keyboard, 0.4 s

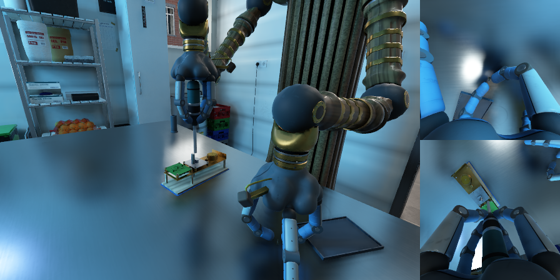R -44 119 576, 0 100 -4, -56 -3 -83, 24, tips 0 -20 177, 21 3 178, -2 24 178, -22 0 177. L 150 334 330, 0 100 0, -98 0 20, 14, tips 0 17 163, 146 0 158, 0 -17 163, -146 0 157. Base. Camera 345, 0 32 95, 100 -1 0

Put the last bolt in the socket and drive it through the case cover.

R> x15 L> a1 f9 s2
